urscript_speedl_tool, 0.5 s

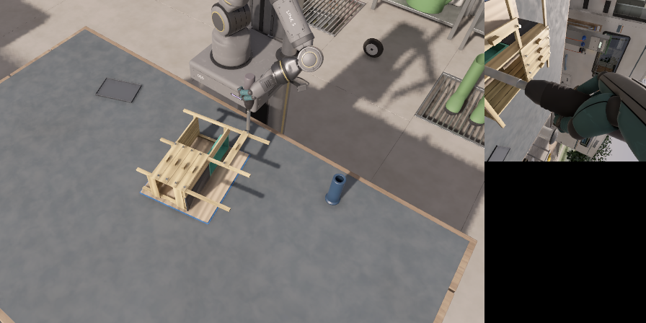R 12 855 876, -63 60 49, -61 1 -79, 0, tips 12 40 102, 17 47 103, 3 37 103. Base. Camera 1138, 1 81 59, 100 -1 0

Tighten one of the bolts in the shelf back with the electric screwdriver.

speedl(in_tool([0.005, -0.001, 0.003, 0.01, 0.01, -0.01]), a=5)
rq_move(255)
set_thumb([0.000, 0.000, 0.000])
set_index([0.000, 0.000, 0.000])
set_middle([0.000, 0.000, 0.000])
set_base([0.000, 0.000, 0.000])
